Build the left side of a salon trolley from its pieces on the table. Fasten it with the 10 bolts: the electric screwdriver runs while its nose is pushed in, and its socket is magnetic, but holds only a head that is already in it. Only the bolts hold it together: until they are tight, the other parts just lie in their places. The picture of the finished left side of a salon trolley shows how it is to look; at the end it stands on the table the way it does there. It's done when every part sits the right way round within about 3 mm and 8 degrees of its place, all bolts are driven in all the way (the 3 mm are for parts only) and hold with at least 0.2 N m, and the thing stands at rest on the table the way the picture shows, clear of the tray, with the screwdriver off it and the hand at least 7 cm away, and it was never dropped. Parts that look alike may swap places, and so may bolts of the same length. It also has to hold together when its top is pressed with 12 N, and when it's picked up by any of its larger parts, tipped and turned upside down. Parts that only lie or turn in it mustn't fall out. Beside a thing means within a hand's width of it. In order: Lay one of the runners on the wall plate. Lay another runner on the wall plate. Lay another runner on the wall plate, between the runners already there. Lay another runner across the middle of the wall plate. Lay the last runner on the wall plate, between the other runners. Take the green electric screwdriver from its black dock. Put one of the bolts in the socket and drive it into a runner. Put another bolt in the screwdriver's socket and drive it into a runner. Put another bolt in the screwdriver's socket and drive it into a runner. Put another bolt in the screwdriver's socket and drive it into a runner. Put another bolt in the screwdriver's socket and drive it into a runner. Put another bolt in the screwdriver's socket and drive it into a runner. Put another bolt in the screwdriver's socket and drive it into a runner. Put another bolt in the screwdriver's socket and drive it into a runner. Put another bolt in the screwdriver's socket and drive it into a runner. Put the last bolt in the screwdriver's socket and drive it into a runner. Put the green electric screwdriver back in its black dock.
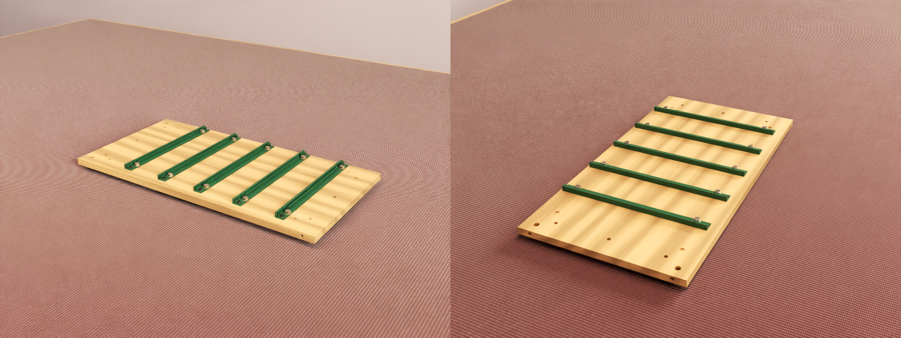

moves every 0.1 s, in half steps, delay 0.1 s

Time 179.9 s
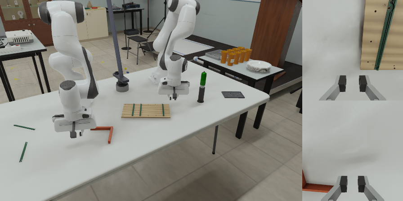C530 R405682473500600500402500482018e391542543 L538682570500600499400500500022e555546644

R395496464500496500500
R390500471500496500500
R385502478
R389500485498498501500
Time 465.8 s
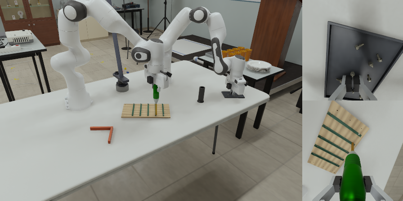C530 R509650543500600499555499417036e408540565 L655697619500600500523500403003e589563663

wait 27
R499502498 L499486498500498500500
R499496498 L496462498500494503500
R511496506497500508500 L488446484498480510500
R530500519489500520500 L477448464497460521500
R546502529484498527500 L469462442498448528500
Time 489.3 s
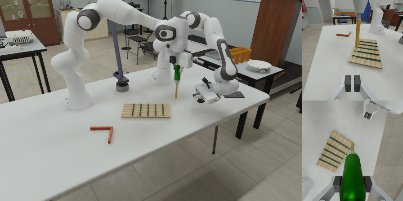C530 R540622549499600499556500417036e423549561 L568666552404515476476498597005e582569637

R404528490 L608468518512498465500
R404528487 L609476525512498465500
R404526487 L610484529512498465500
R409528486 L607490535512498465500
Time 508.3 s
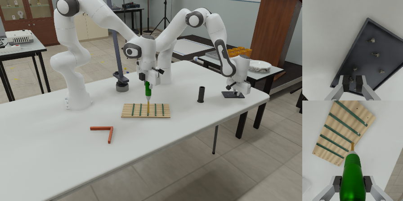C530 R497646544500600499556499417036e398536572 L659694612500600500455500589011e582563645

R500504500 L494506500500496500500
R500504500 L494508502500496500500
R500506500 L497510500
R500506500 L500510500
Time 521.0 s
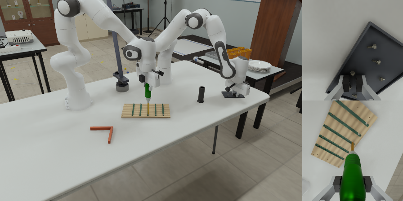C530 R497648544499600499556499417036e400536571 L658697613500600500452500588011e581565641

R500502500
R500502500
hold
R500502500
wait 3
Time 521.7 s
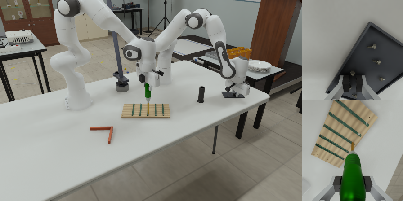C530 R497648544500600499556499417036e400536571 L658697613500600500452500588011e581565641

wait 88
R500498500
R500496500
hold
R502498499
R502500499
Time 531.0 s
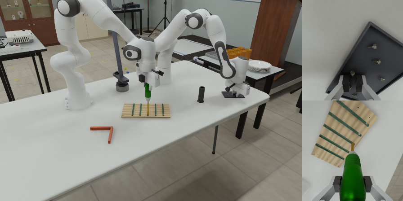C530 R497648544500600499556499417036e399536572 L658697613500600500452500588011e581565641

R502502499
hold
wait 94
R500504500
R500506500 L500502500
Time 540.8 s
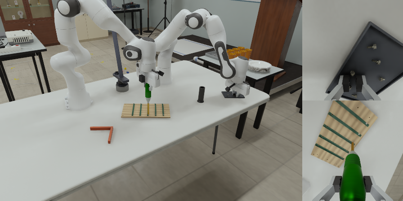C530 R497648544499600499556499417036e400536571 L658697613500600500452500588011e581565641

R498508501
R498508501 L500502500500500500497
R498508501 L500500500500500500508
hold
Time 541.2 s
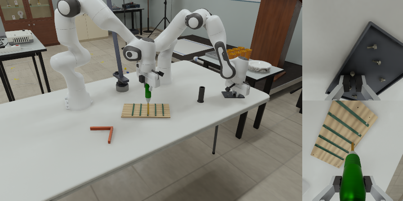C530 R497649544500600499556499417036e400536571 L658697613500600500452500588010e582565641

R498508501 L500500500500500500497
L500500500500500500497
hold
L500500500500500500497
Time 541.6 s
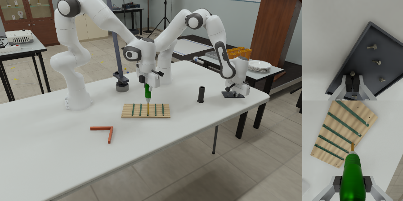C530 R497649544500600499556499417036e400536571 L658697613500600500452500588002e582565641

hold
hold
L500500500500500500508
hold
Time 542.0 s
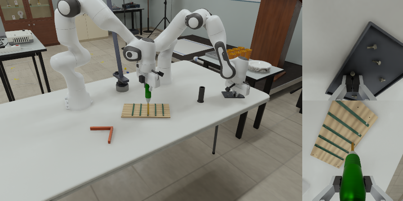C530 R497649544500600499556499417036e400536571 L658697613500600500452500588002e582565641

hold
hold
hold
R500508500
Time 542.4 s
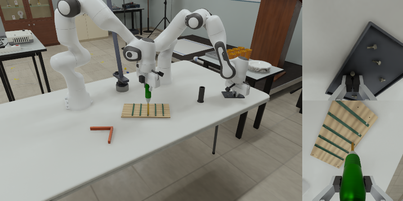C530 R497649544500600498556499417036e400536571 L658697613500600500452500588002e582565641

hold
hold
hold
hold
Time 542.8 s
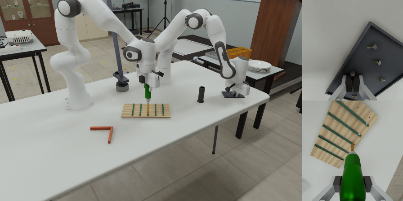C530 R497650544499600499556499417036e400536571 L658697613500600500452500588002e582565641

R498506501
hold
hold
hold
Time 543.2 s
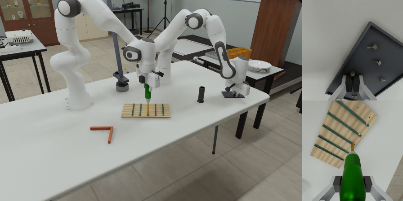C530 R497650544500600499556499417036e400536571 L658697613500600500452500588002e582565641

hold
R498508501
hold
hold
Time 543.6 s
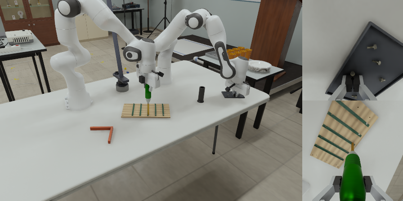C530 R497650544500600498556499417036e400536571 L658697613500600500452500588002e582565641

hold
hold
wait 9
Le487504479
hold
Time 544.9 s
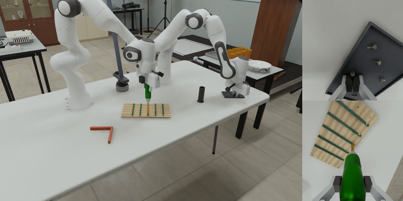C530 R497650544500600498556499417036e400536571 L658697613500600500452500588002e582565641

L499500498500500500500
R500506500
L499500498
hold
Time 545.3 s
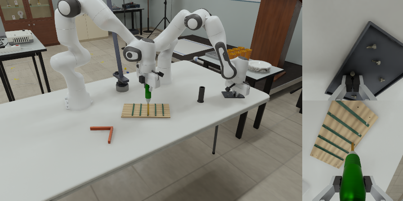C530 R497650544500600498556499417036e400536571 L658697613500600499452501588002e580565639

R498508501
hold
hold
hold
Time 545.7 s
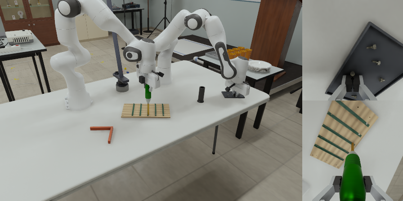C530 R497650544500600499556499417036e400537571 L658697613500600499452501588002e580565639

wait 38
R498504501 L499494498
R500498500 L493472498500500503500
R505496503498500504500 L484450487498502507500
R523500514492500515500 L469442461494504521500
R539506527486500523500 L454450431492506533500
